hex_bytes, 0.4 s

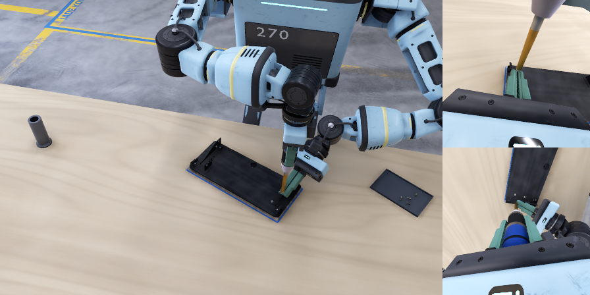R 170 747 688, 0 100 -1, 16 1 99, 35. L 179 902 697, -60 49 -64, -73 0 68, 2. Base. Camera 959, 0 72 69, 100 -1 0

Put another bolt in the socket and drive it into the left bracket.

8017DD7F6800800800C59800800800800800800F98800800800
